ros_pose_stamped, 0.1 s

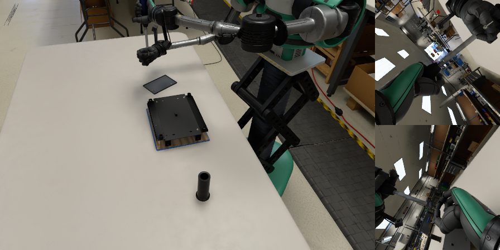R 488 -274 219, 13 94 32, 99 -12 -4, 0, tips 18 40 105, 20 52 107, 7 45 63, -10 43 56, -22 42 51. L 538 -321 388, 79 -61 -6, 62 78 13, 0, tips 35 -64 102, 20 -38 67, 5 -37 67, -9 -33 63, -22 -32 60. Base. Camera 865 750 819, -36 -64 -68, -88 48 1
right_pose: {position: {x: 0.4884, y: -0.2738, z: 0.2194}, orientation: {x: -0.448, y: -0.376, z: -0.599, w: 0.546}}
right_gripper: {position: 0.0000}
right_thumb: {thumb_x: 0.0182, thumb_y: 0.0399, thumb_z: 0.1055}
right_index: {index_x: 0.0196, index_y: 0.0522, index_z: 0.1074}
right_middle: {middle_x: 0.0065, middle_y: 0.0446, middle_z: 0.0629}
right_ring: {ring_x: -0.0104, ring_y: 0.0427, ring_z: 0.0556}
right_little: {little_x: -0.0219, little_y: 0.0415, little_z: 0.0506}
left_pose: {position: {x: 0.5379, y: -0.3212, z: 0.3884}, orientation: {x: 0.281, y: 0.671, z: -0.181, w: 0.662}}
left_gripper: {position: 0.0000}
left_thumb: {thumb_x: 0.0349, thumb_y: -0.0642, thumb_z: 0.1025}
left_index: {index_x: 0.0202, index_y: -0.0384, index_z: 0.0670}
left_middle: {middle_x: 0.0054, middle_y: -0.0372, middle_z: 0.0669}
left_ring: {ring_x: -0.0092, ring_y: -0.0334, ring_z: 0.0628}
left_little: {little_x: -0.0220, little_y: -0.0317, little_z: 0.0598}
base: {forward: 0.0000, left: 0.0000, turn_left: 0.000}

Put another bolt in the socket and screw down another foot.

right_pose: {position: {x: 0.4902, y: -0.2777, z: 0.2264}, orientation: {x: -0.440, y: -0.378, z: -0.606, w: 0.544}}
right_thumb: {thumb_x: 0.0188, thumb_y: 0.0438, thumb_z: 0.1034}
right_index: {index_x: 0.0194, index_y: 0.0491, index_z: 0.1053}
right_middle: {middle_x: 0.0065, middle_y: 0.0446, middle_z: 0.0628}
right_ring: {ring_x: -0.0098, ring_y: 0.0421, ring_z: 0.0559}
right_little: {little_x: -0.0213, little_y: 0.0410, little_z: 0.0511}
left_pose: {position: {x: 0.5377, y: -0.3211, z: 0.3888}, orientation: {x: 0.281, y: 0.673, z: -0.181, w: 0.660}}
left_thumb: {thumb_x: 0.0346, thumb_y: -0.0650, thumb_z: 0.1017}
left_index: {index_x: 0.0202, index_y: -0.0454, index_z: 0.0589}
left_middle: {middle_x: 0.0050, middle_y: -0.0462, middle_z: 0.0580}
left_ring: {ring_x: -0.0104, ring_y: -0.0443, ring_z: 0.0535}
left_little: {little_x: -0.0219, little_y: -0.0396, little_z: 0.0477}
